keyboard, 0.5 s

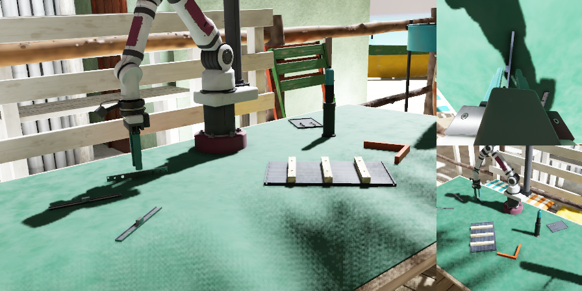R -237 359 1176, 0 100 0, 37 0 -93, 28. Camera 396, -1 26 96, 100 5 0

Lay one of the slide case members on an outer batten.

> f17 s3
